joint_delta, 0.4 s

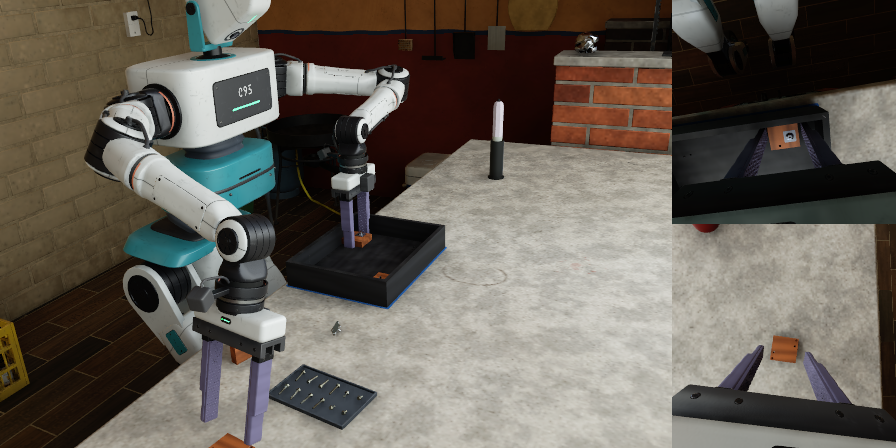R joints 99 50 -126 46 -81 74 92, 535 -602 56, -3 -26 -97, -99 13 0, 74. L joints 83 34 -99 119 -101 82 86, 356 101 21, 0 0 -100, 1 100 0, 62. Torso joints 297. Base. Camera 1050 -1151 637, -48 80 -38, 87 49 -5

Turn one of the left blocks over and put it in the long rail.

R475492501485502486498500 L499501500500499497499499 B500500500
